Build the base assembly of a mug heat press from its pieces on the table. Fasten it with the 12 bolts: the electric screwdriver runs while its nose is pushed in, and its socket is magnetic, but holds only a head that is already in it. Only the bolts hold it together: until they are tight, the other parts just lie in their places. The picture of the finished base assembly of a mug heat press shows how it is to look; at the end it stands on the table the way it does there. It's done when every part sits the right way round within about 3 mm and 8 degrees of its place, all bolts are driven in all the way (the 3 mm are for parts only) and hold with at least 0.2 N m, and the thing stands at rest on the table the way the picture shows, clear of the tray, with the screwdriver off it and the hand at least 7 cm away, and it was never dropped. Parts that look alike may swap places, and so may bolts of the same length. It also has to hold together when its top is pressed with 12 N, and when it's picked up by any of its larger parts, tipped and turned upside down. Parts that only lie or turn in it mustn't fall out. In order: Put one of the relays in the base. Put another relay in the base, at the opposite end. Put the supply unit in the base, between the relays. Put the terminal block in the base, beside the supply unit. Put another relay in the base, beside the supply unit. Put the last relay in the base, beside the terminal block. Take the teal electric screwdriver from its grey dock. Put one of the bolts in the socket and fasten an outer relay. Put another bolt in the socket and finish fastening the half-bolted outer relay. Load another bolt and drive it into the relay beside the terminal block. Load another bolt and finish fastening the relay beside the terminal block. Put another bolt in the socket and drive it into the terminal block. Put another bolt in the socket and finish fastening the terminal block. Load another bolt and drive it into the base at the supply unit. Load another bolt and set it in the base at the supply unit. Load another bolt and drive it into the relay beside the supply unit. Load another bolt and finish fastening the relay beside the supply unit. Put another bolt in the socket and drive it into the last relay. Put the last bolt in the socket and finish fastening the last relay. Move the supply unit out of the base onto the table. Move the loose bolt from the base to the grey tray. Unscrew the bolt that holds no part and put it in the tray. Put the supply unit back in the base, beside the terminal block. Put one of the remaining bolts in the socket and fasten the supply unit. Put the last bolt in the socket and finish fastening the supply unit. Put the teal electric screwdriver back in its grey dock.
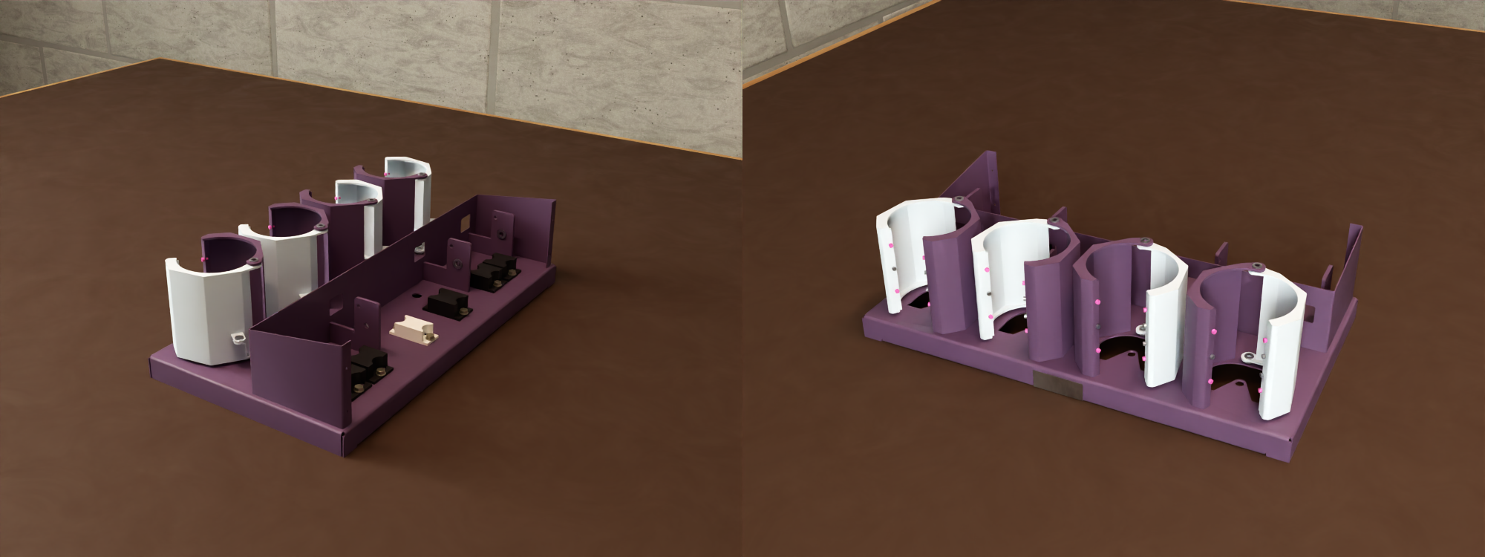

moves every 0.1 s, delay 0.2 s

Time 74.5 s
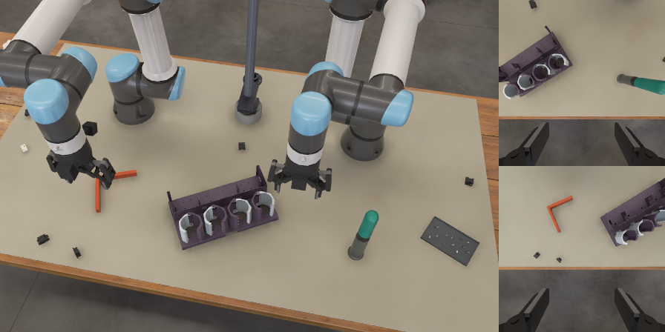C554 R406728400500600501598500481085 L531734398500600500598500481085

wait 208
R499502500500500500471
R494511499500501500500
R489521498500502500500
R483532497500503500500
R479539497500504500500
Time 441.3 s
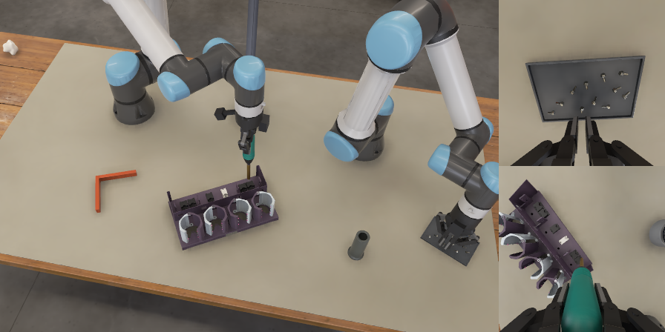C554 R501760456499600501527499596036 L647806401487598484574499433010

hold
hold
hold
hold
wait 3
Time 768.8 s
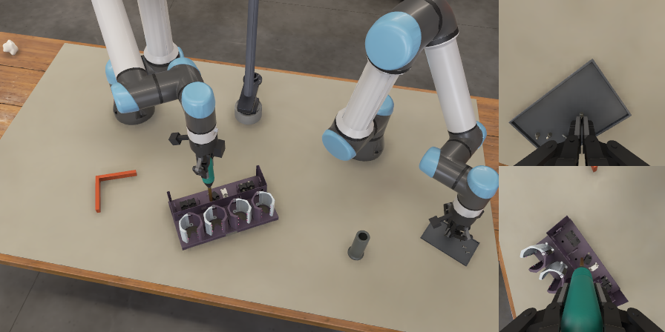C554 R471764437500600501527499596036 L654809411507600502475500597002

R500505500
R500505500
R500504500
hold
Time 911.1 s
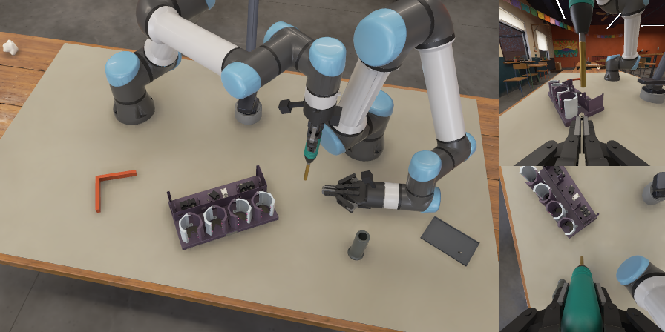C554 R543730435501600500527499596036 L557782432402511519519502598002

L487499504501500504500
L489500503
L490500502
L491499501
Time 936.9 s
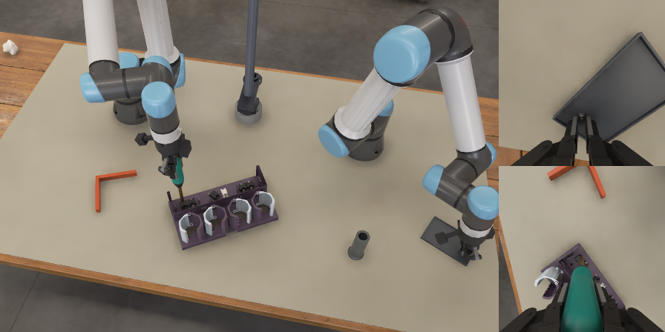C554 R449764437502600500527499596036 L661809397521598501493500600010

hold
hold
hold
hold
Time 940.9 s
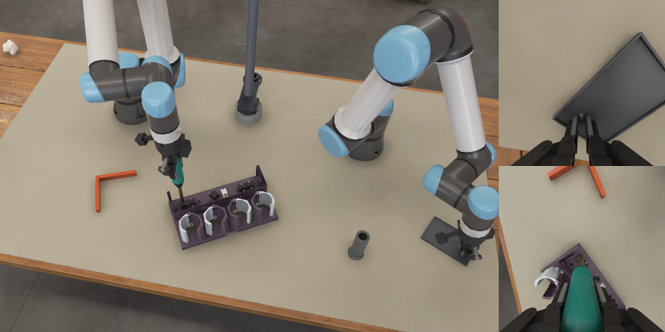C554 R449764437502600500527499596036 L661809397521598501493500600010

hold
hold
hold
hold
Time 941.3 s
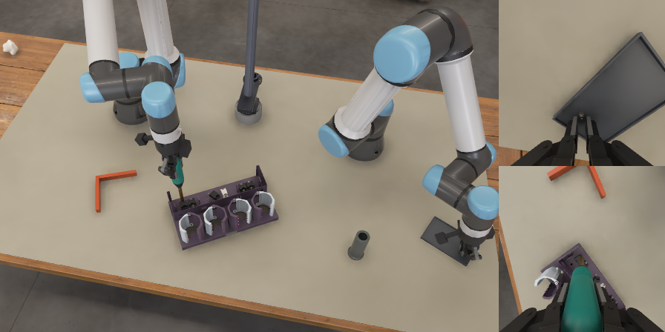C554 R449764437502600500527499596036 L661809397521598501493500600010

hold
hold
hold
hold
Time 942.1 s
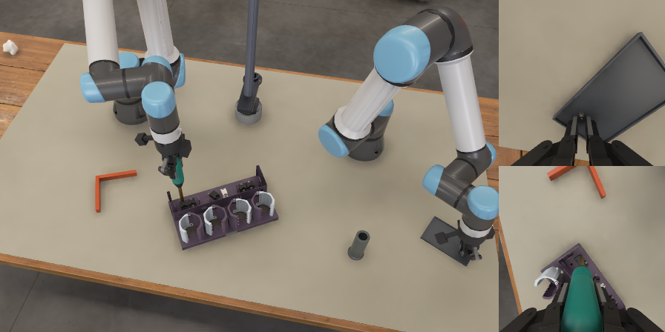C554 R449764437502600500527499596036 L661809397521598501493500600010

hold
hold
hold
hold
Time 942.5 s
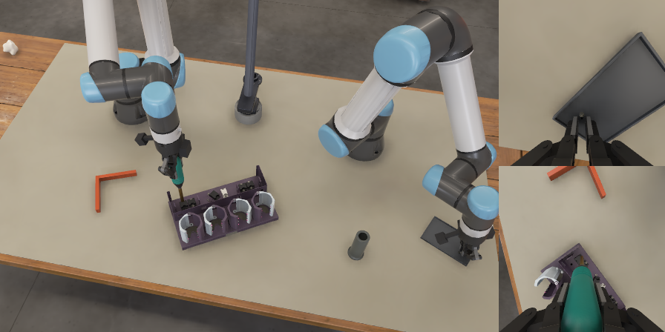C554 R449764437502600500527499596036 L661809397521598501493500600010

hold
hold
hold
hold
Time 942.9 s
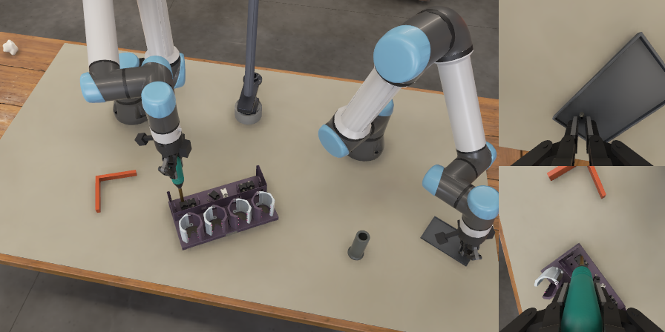C554 R449764437502600500527499596036 L661809397521598501493500600010

hold
hold
hold
hold
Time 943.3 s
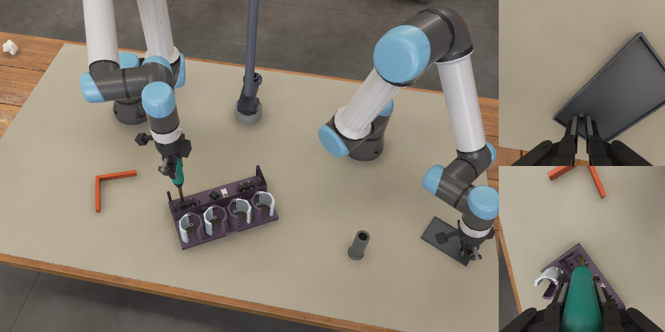C554 R449764437502600500527499596036 L661809397521598501493500600010

hold
hold
hold
hold
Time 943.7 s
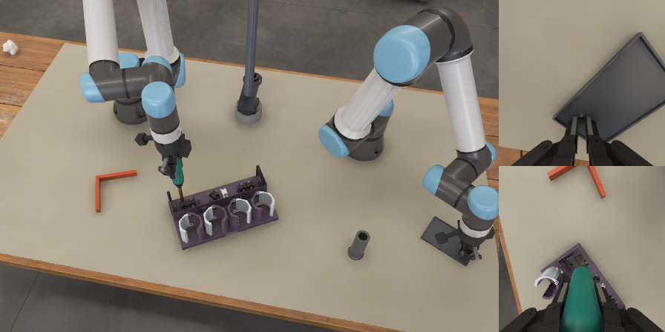C554 R449764437502600500527499596036 L661809397521598501493500600010

hold
hold
hold
hold
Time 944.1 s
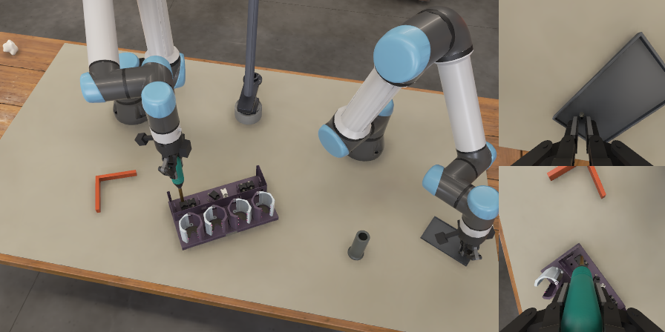C554 R449764437502600500527499596036 L661809397521598501493500600010

hold
hold
hold
hold
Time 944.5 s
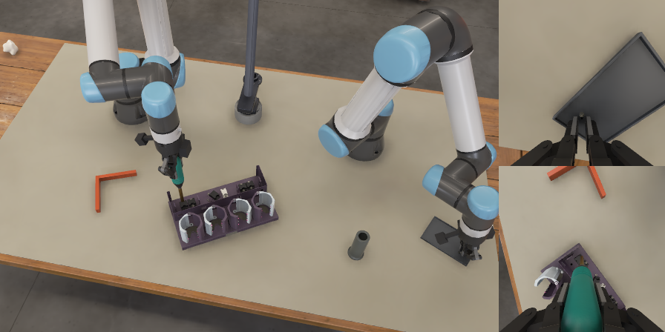C554 R449764437502600500527499596036 L661809397521598501493500600010

hold
hold
hold
hold
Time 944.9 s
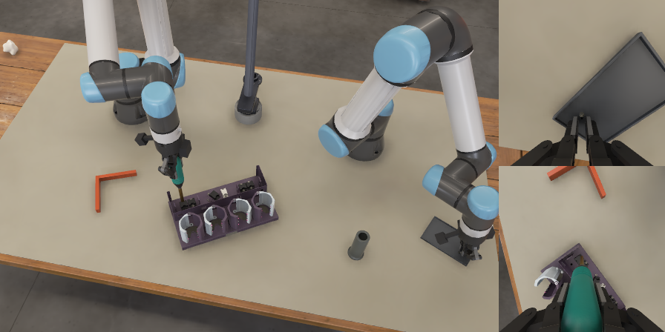C554 R449764437502600500527499596036 L661809397521598501493500600010

hold
L500500500500499500490
R500500500
hold
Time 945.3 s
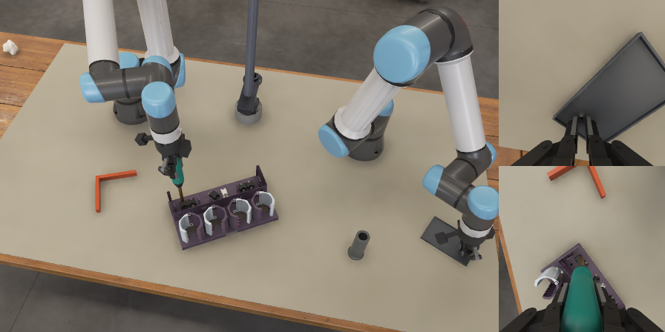C554 R449764437502600500527499596036 L661809397521598501493500600010

R500501500
R500503500
R500503500
R500504499
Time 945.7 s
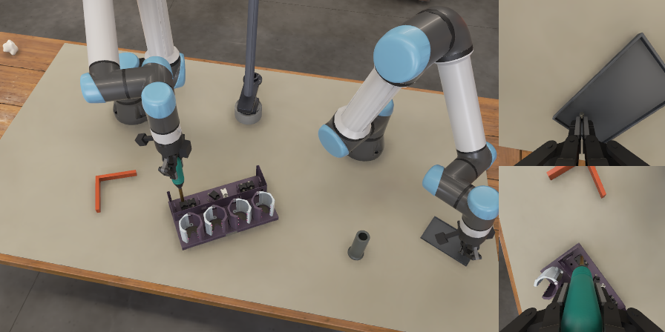C554 R450764437502600500527499596036 L661809397521598501492500600002

R500504500
R501503500
R501503501
R500503501
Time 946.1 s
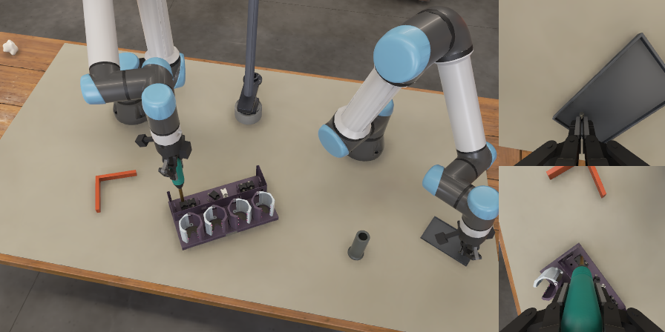C554 R450765436502600501527499596036 L661809397521598501492500600002

R499503501
R498503501 L500500500500500500506
R499503500 L500501500
hold
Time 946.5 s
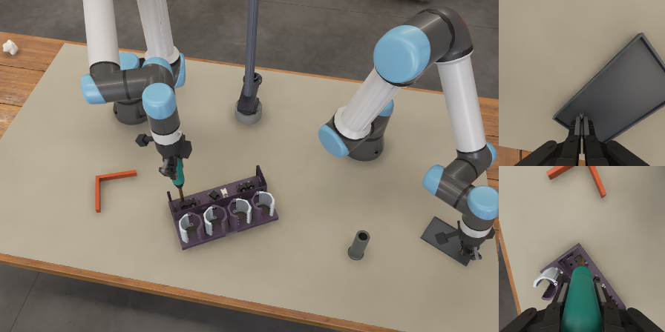C554 R450765437502600500527499596036 L661809397521598501492500600002

R500504499 L500502500
R501504500 L500502500
L500502500
hold
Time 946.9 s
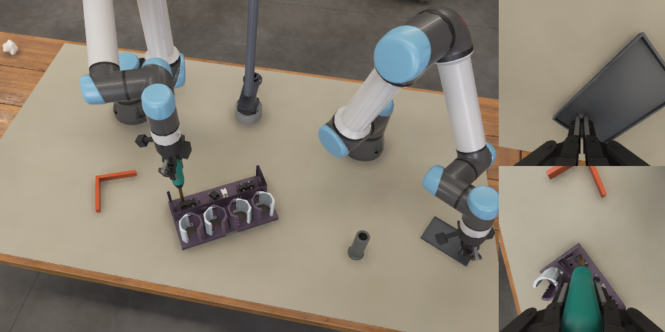C554 R449765436502600501527499596036 L661809397521598501492500600003

R500503501
R499503501
hold
hold
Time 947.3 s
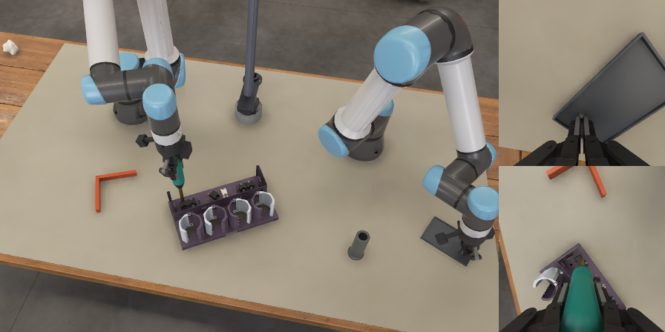C554 R450765437502600500527499596036 L661809397521598501492500600002

hold
hold
hold
hold
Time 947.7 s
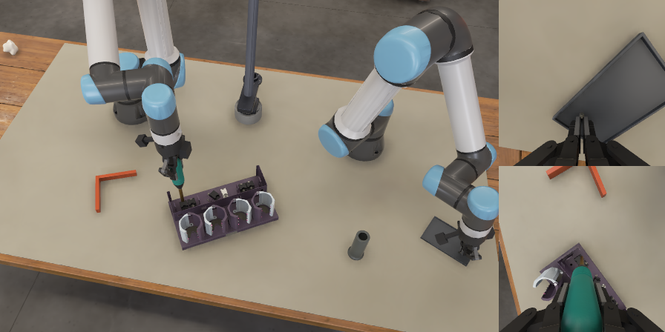C554 R450765437502600500527499596036 L661809397521598501492500600002

hold
hold
hold
L500497500500500500490
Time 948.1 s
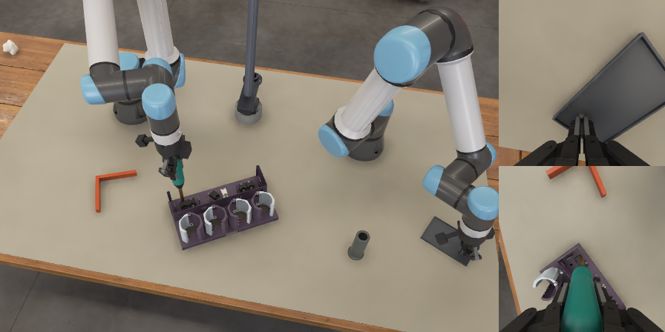C554 R450766437502600500527499596036 L661809397521598501492500600002

R500503500 L500486500
L494475502501501503500
R500503500 L482472506502501508500
L469476511503502514500
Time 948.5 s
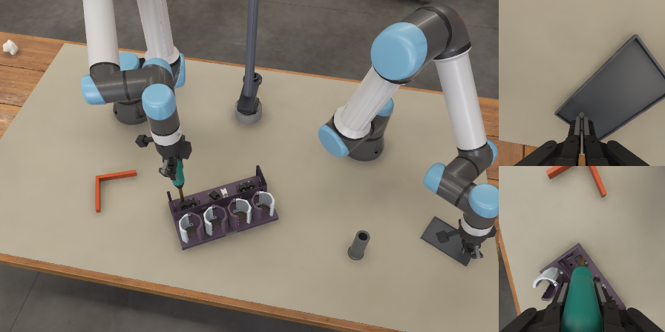C554 R450766436502600501527499596036 L661805397521598501493500600002

L457484515504503520500
R500503500 L448490517505503524500
L445492519505503526500
L444492519505503527500
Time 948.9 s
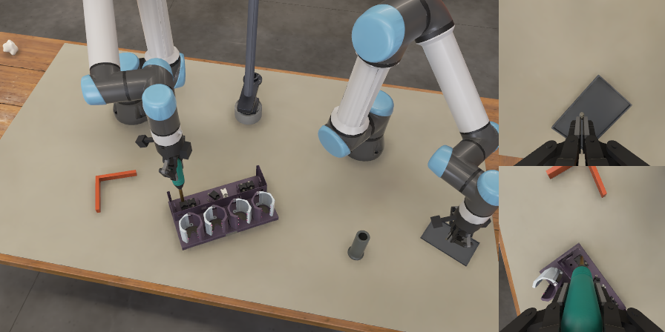C554 R450766436502600501526499596036 L646797402499600505497495600002

R500503500 L445492518504503527500
L445492518504502527500
L445491518503502527500
R499503501 L446491518503502527500
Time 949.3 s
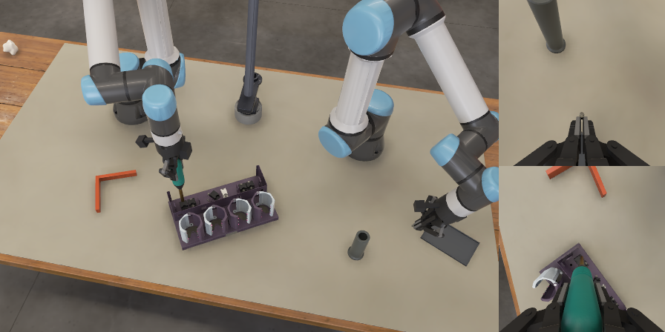C554 R450766436502600501527499596036 L622793410463592512505489599002

L446491518502502527500
R500504500 L446491518502502527500
L446490518502502527500
L447490517502501527500
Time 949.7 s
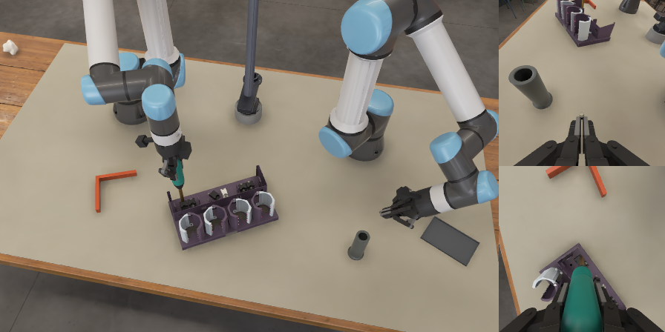C554 R449766437502600500527499596036 L598790418432572517513489599002

L446490517501501527500
L447490518500500527500
L448490518501500527500
L451491516501500525500
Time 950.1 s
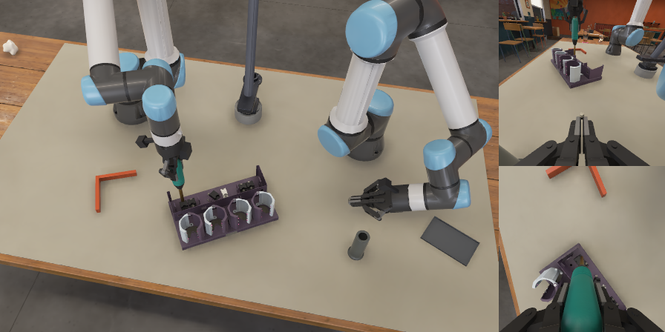C554 R450766436502600501527499596036 L575786425411541520519493598002

L458492514500499521500
L467493511500499517500
L478495508501499512500
L487497505501499507500
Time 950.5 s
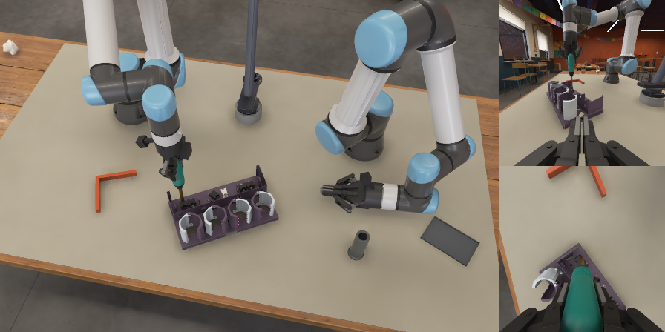C554 R450766436502600501527499596036 L555782432402509520520499598002

L494499502
L498500501500500501500
L500500500
hold
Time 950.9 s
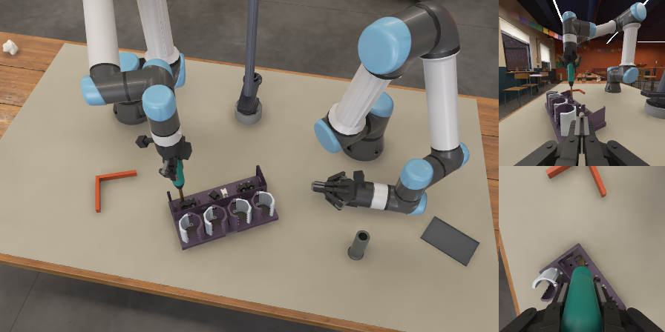C554 R450766436502600501527499596036 L550781434402501519519500598002

hold
hold
hold
hold
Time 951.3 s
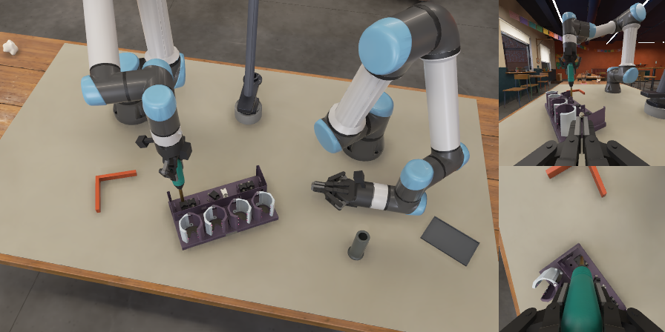C554 R450766436502600501527499596036 L551781434402500519519500598002

hold
hold
R500499500 L497500501
R500493501 L493500502
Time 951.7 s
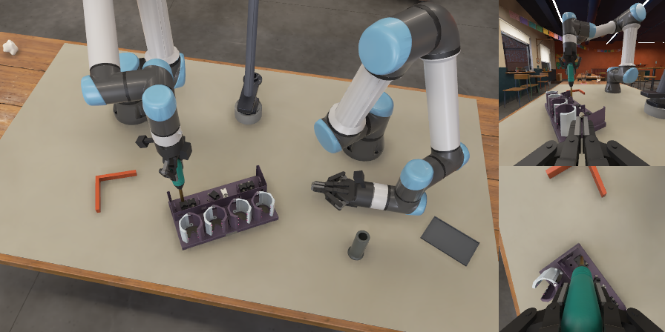C554 R450766436502600501527499596036 L551781434402500519519500598002

R500483500 L491500502
R500471500 L492500502
R501459500 L492500501
R504452500 L493500501
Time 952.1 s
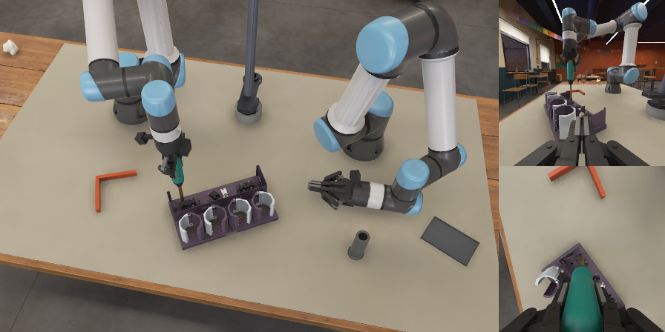C554 R450761436502600500527499596036 L548781435402500519519500598002

R517457499 L495500501
R533467498
R544478499
R549484500
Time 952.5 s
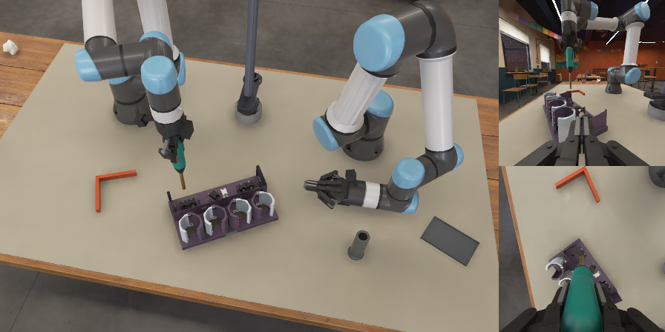C554 R455743436502600500527500596036 L545781435402500519519500598002

R551488500
R552489500
R552488500
R551488499
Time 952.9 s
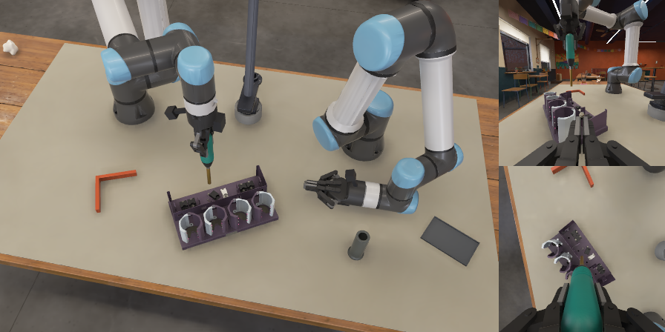C554 R476737436501600500527499596036 L545781435402500519519500598002

R552489499
R553489499
R553488499
R552488500
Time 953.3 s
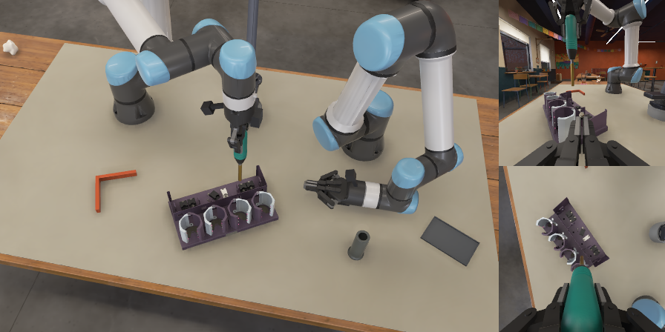C554 R499732436501600500527499596036 L545781435402500519519500598002

R552489500
R551489499
R550489499
R549489499
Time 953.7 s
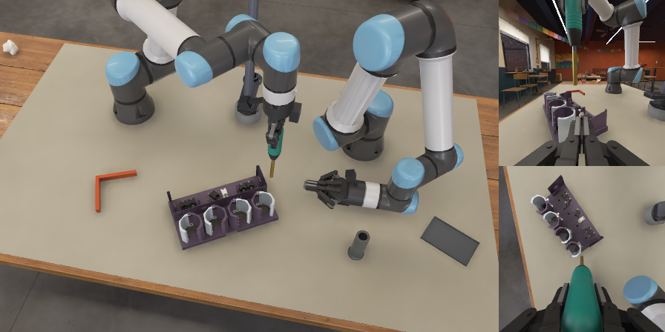C554 R521727436501600500527500596036 L545781435402500519519500598002

R540498499
R530509499
R517514499
R506512500
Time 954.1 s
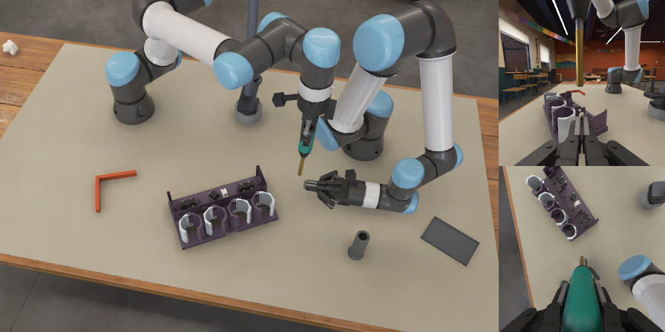C554 R540725435501600500527500596036 L545781435402500519519500598002

R500507500
hold
hold
hold
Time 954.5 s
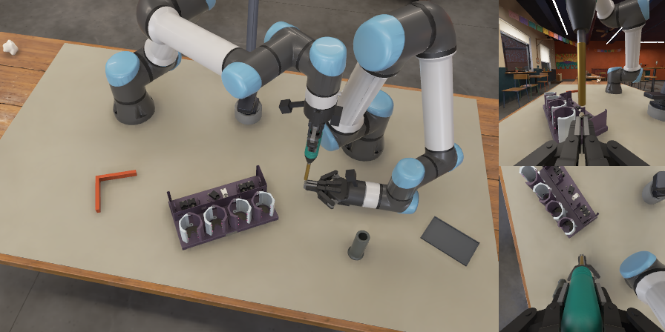C554 R543730435502600500527499596036 L545781435402500519519500598002

R500499500
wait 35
R500500500
R501504500
R501506500
R501505500
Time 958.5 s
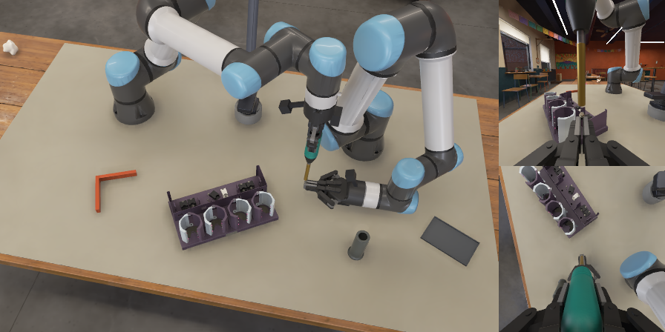C554 R543731435502600500527499596036 L545781435402500519519500598002

R501502500 L500499500
R500501500
R500501500
hold
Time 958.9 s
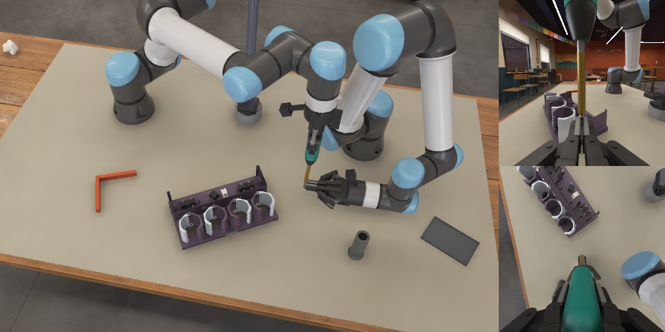C554 R544733435502600500527499596036 L545781435402500519519500598002

R501501500500499501500
hold
R502501500
hold
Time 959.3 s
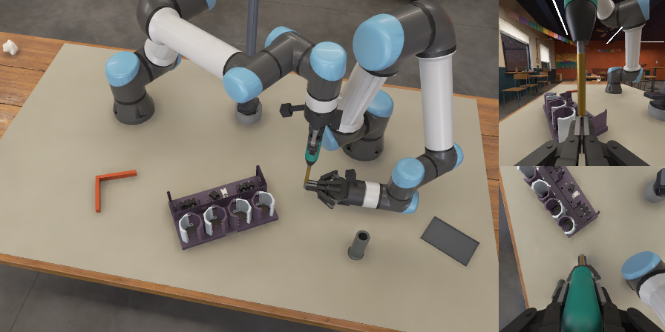C554 R544733435501600500526499596036 L545781435402501519519500598002

hold
R500500500
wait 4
L500499500500500501500
hold
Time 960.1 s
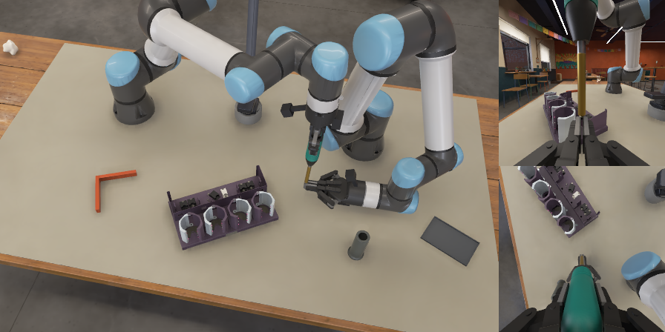C554 R544733435501600500526500596036 L545781435402501519519500598002

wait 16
R500499500
R499498500
R500497500 L500500500500500500508
R501496500 L500500500500500501500
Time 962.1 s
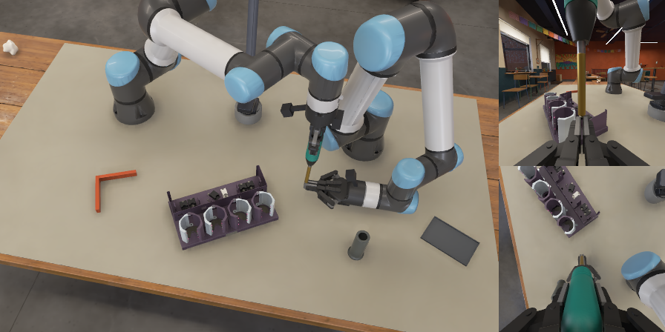C554 R544733435501600500526500596036 L545781435402500519519500598002

hold
R501499500
R501501500
R501503500
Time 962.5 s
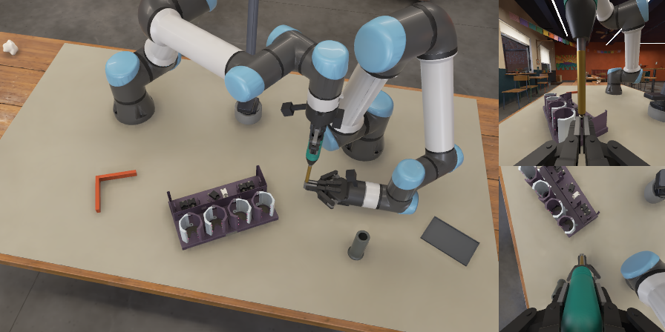C554 R544732435501600500526500596036 L545781435402499519519500598003

R500503499
hold
hold
R499500501
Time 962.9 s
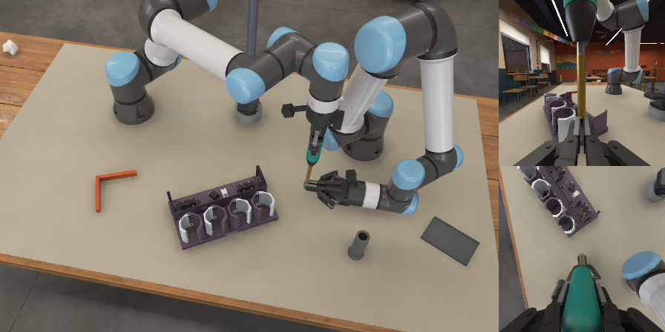C554 R545734435501600500526500596036 L545781435402499519519501598004

R498500501500505500500
R497501501500514500500 L500500500
R497502500500525500500
R498501499500535500500
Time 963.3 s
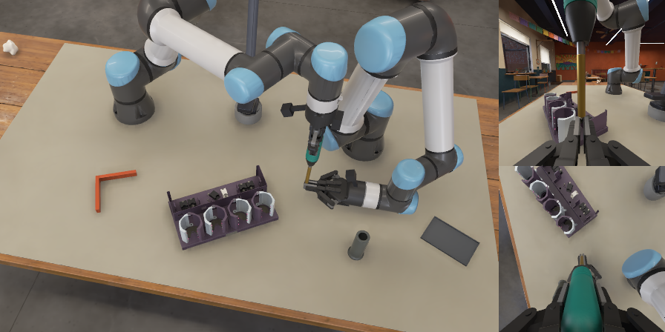C554 R544734435501600500532500595036 L545781435402499519519500598004

R499499498500542500500
R500499498500544500500
R501499499500544500500
R500499501500544500500
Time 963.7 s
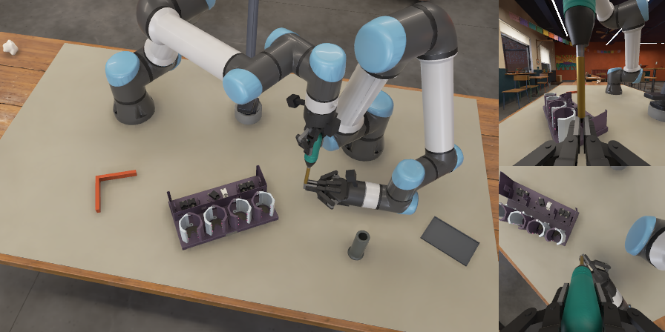C554 R543734434501600499577500564036 L545781435402499519519500598004

R499500501500537500500
R498499501500524500500
R499499500501502500500
R500499500500476500500
